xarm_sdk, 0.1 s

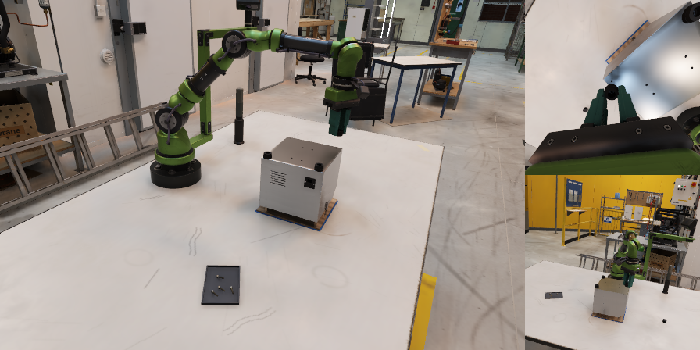R 500 142 235, 0 1 -100, -50 -87 -1, 23. Camera 752 -830 563, -40 80 -45, 88 47 5
arm.set_servo_cartesian([500.1, 141.8, 234.8, -179.7, 0.1, -30.1])
arm.set_gripper_position(205)

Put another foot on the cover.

arm.set_servo_cartesian([500.8, 141.0, 223.3, -179.7, 0.1, -30.1])
arm.set_gripper_position(155)
